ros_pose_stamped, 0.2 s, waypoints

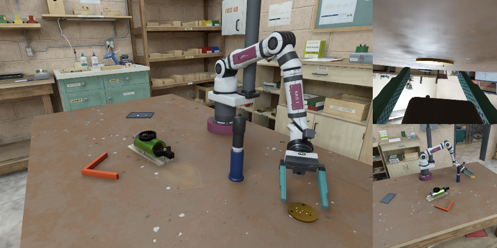R 203 530 28, 70 58 -42, -64 77 0, 80. Camera 679 774 408, -48 -80 -35, -85 52 -3
pose: {position: {x: 0.2031, y: 0.5304, z: 0.0281}, orientation: {x: -0.286, y: 0.794, z: 0.181, w: 0.505}}
gripper: {position: 0.0800}

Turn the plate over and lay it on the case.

pose: {position: {x: 0.2088, y: 0.5331, z: 0.0181}, orientation: {x: -0.286, y: 0.794, z: 0.182, w: 0.504}}
